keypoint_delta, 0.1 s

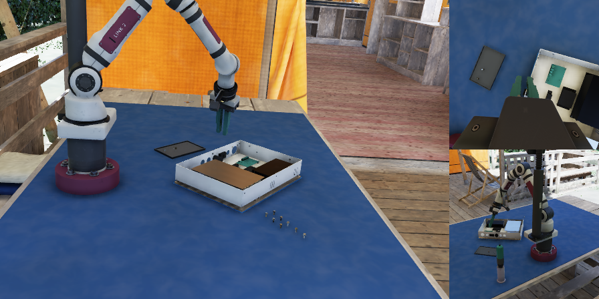R 26 444 1353, 1 92 39, 90 17 -40, 11. Camera 557, 3 35 94, 100 -8 0

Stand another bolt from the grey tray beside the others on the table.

R486500522489506483494502496
